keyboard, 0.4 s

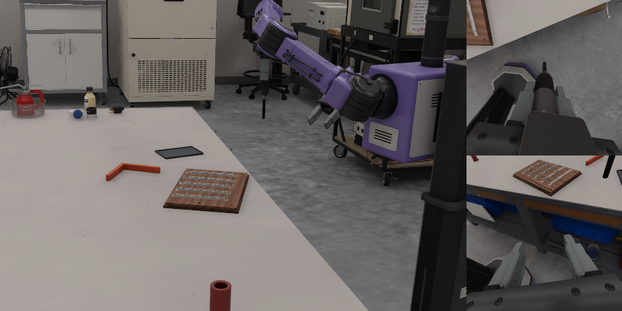R 319 527 2150, -58 53 -62, -73 1 69, 60. L 124 371 2146, 0 100 0, 28 0 96, 32. Base. Camera 667, 1 29 96, 100 -4 0

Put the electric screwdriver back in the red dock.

R> d3 w3 L> d4 w4 x10 B -120 -7 7.2
